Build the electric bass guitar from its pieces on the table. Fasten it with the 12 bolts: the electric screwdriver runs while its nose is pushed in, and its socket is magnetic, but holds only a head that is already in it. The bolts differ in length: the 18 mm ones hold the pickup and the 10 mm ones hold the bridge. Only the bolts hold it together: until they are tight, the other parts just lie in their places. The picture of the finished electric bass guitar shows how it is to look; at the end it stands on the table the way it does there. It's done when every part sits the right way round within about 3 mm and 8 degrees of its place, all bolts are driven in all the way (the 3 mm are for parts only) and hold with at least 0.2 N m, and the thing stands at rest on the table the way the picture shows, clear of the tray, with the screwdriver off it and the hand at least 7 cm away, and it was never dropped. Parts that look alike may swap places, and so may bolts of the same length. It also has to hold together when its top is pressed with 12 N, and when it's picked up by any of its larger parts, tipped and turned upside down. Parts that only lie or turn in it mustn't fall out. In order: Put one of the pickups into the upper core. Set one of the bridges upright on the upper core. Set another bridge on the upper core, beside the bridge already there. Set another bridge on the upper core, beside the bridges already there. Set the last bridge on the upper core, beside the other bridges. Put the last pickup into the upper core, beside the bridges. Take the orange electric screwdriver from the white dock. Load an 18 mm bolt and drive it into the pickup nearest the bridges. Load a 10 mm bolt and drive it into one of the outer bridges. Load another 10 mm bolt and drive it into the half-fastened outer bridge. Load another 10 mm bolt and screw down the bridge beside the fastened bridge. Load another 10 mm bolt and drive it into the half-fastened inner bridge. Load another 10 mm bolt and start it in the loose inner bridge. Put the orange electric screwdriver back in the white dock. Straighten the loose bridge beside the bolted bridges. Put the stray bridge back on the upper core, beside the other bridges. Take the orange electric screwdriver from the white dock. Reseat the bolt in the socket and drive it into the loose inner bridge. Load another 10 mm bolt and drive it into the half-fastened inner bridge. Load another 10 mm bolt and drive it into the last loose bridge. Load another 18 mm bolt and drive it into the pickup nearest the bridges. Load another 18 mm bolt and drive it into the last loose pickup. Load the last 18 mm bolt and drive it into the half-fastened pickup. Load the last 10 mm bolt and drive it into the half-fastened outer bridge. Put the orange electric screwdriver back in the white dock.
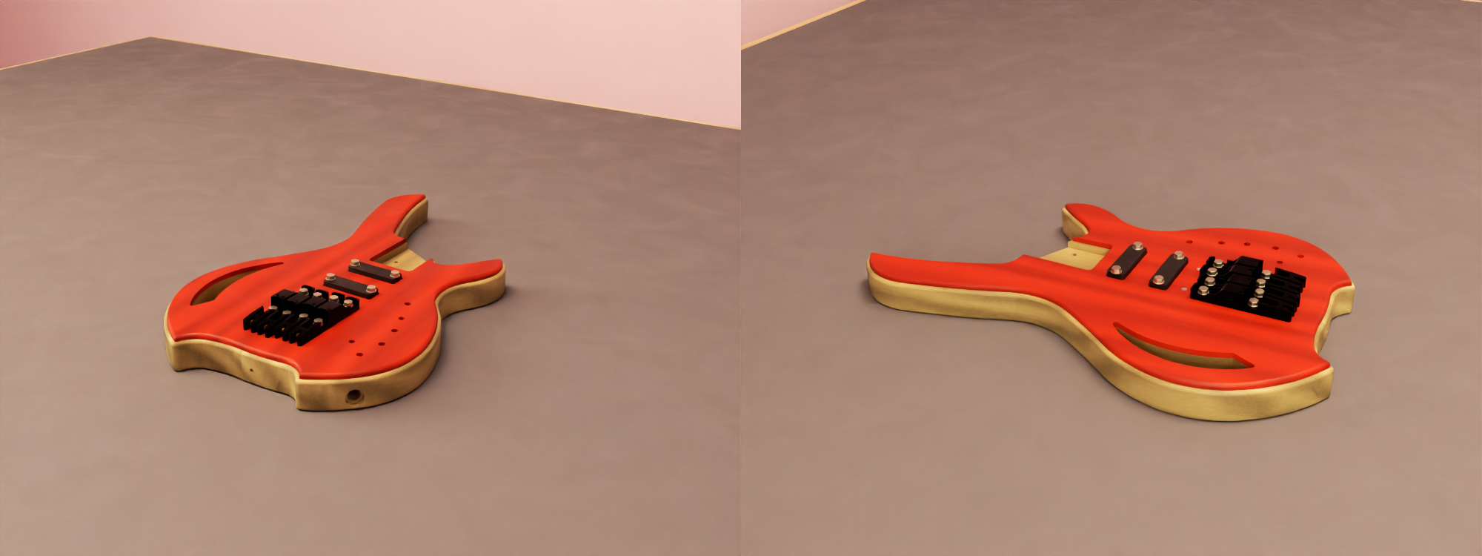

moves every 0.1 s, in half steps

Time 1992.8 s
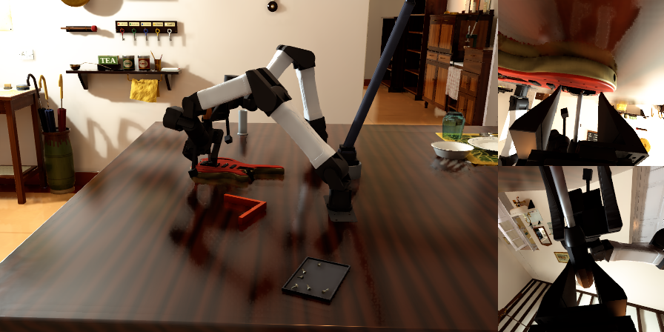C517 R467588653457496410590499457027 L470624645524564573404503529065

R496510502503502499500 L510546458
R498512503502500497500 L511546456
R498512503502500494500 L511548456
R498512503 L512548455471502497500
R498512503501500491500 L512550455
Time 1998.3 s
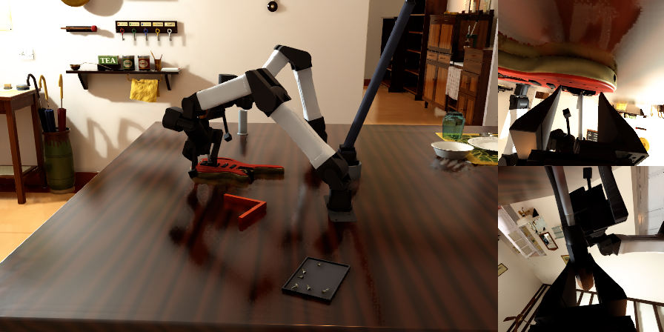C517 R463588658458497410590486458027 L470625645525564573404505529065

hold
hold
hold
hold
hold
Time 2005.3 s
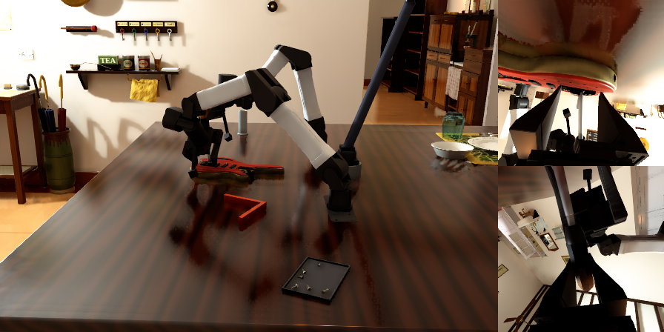C517 R464589658458498409590485458027 L470625645525564573404505529065

hold
hold
hold
hold
hold
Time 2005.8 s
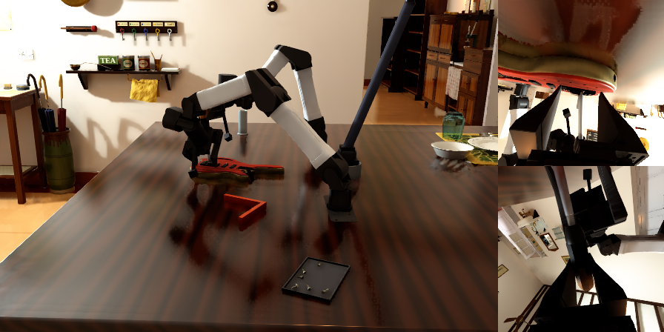C517 R464589658458498409590485458027 L470625645525563573404505529065

hold
hold
hold
hold
hold
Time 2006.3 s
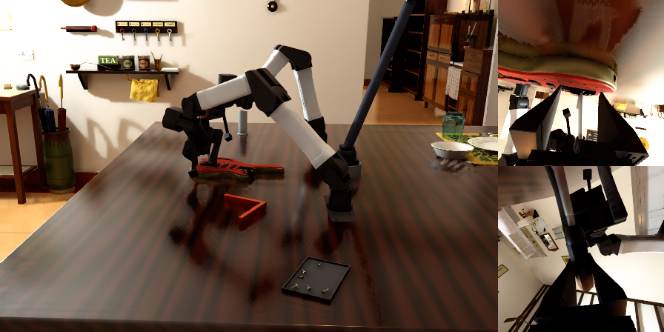C517 R464589658458498409590485458027 L470625645525563573404505529065

R502508494
R500510493501500496500
R497510491
R495510489501502496500
R494508488
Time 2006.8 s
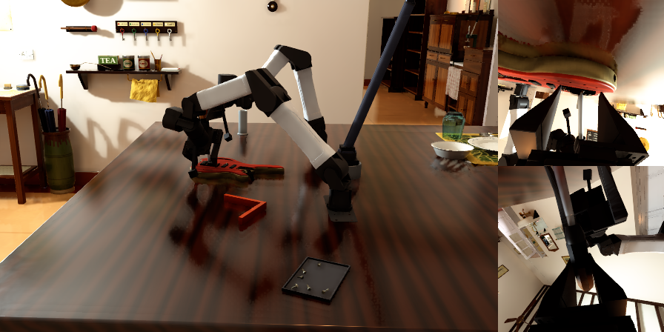C517 R463589658458498409590484459027 L470625645525563573404505529065

R494508488501502496500
hold
R495510489
R495508489
R494510488499500494500
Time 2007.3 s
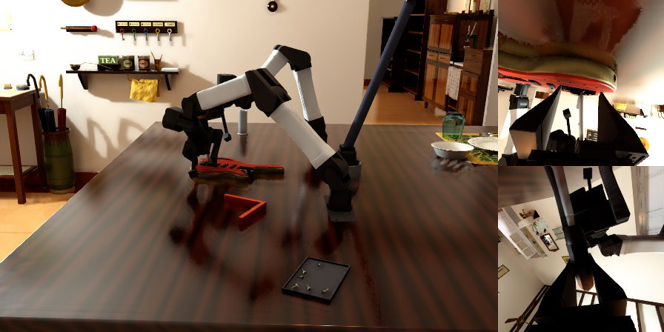C517 R463589657458498409590484458027 L470625645525563573404505529065

R495508489
R498508489
hold
R498510492
hold
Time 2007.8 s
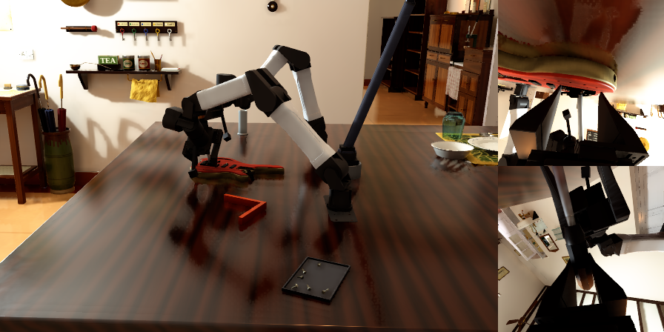C517 R462588655458498409590483459027 L470625645525563573404505529065

hold
hold
R498512496
hold
hold
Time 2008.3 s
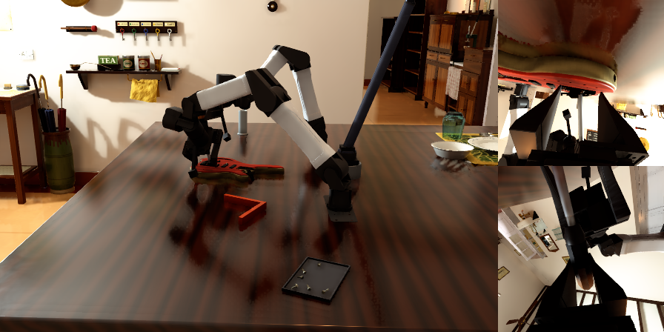C517 R462588655458498409590482459027 L470625645525563573404505529065

hold
hold
hold
hold
hold
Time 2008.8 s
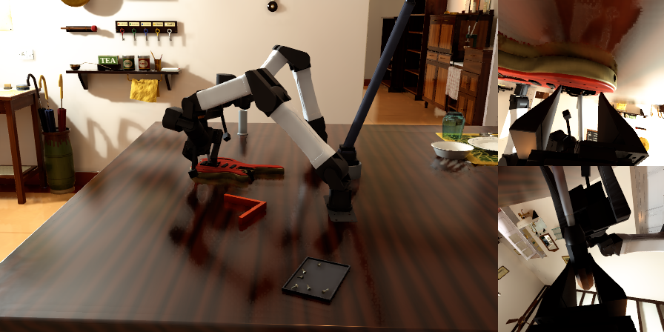C517 R462588655458497409590483459027 L470625645525563573404505529065

hold
hold
hold
hold
hold
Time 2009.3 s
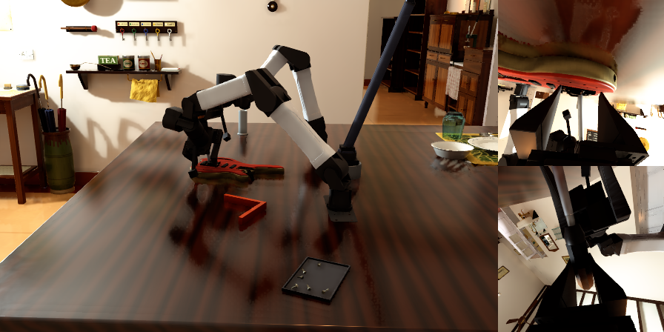C517 R462588655458497409590483459027 L470625645525563573404505529065

hold
hold
hold
hold
hold
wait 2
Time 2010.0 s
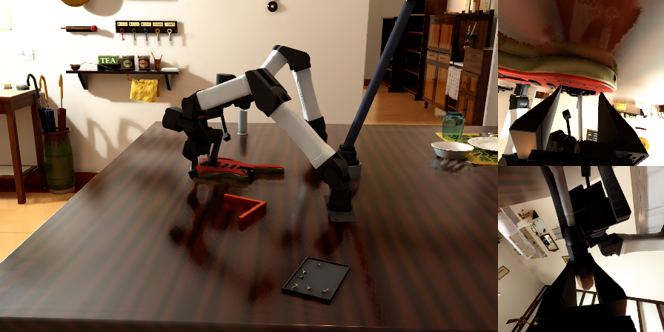C517 R462588655458497409590483459027 L470625645525563573404505529065

hold
hold
hold
hold
hold
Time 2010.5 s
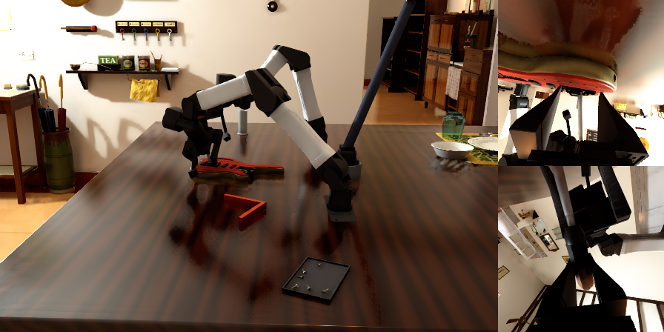C517 R462588655458497409590483459027 L470625645525563573404505529065

hold
hold
hold
hold
hold
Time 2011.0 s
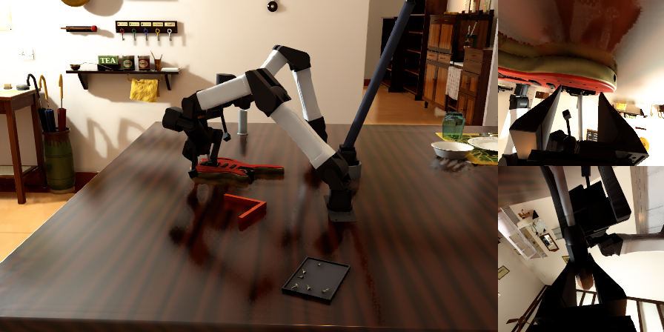C517 R462588655458497409590483459027 L470625645525563573404505529065

hold
hold
hold
hold
hold
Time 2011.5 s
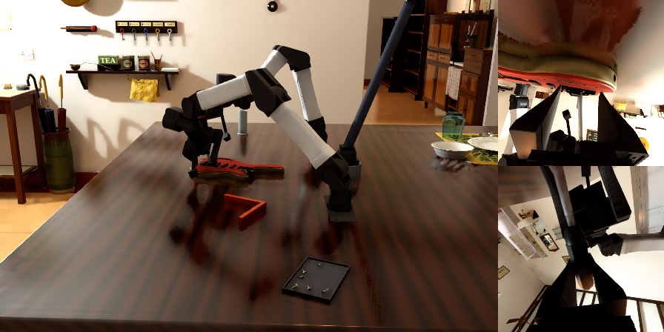C517 R462588655458497409589483459027 L470625645525563573404505529065

hold
hold
hold
hold
hold
hold
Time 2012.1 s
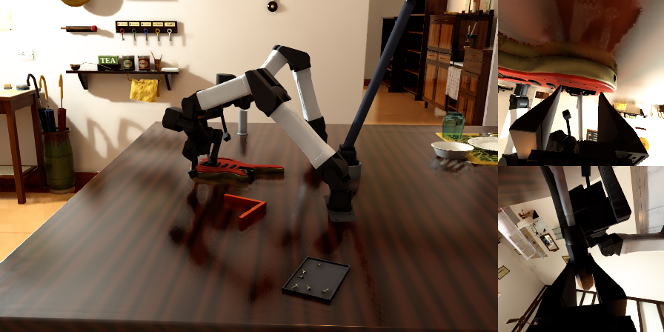C517 R462588655458497409589483459027 L470625645525563573404505529065

hold
hold
hold
hold
hold
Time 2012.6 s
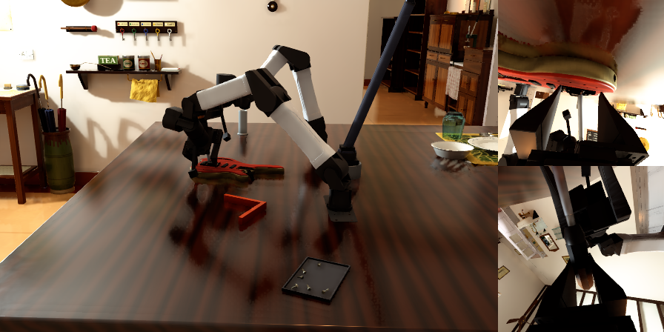C517 R462588655458497409589483459027 L470625645525563573404505529065

hold
hold
hold
hold
hold
hold
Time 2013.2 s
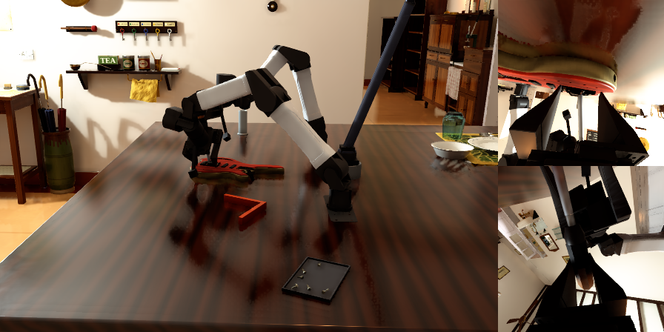C517 R462588655458497409589483459027 L470625645525563573404505529065

hold
hold
hold
hold
hold
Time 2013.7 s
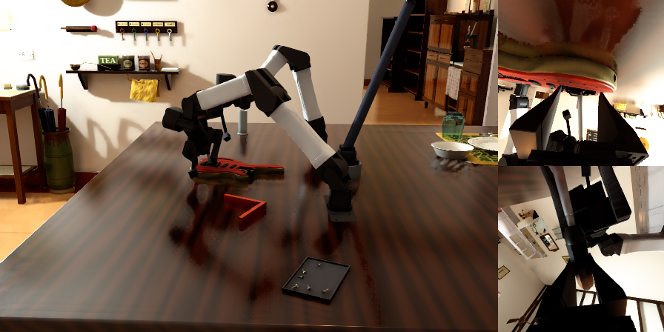C517 R462588655458497409589483459027 L470625645525563573404505529065

hold
hold
hold
hold
hold
